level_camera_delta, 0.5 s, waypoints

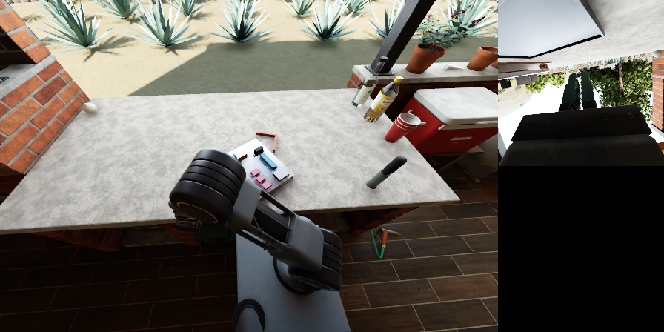R -230 647 332, -18 52 83, -98 0 -21, 6. Base. Head -4 54. Camera 716, 0 81 59, 100 0 0

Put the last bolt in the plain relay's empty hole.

R526430528473530498494 B500500500 E499500
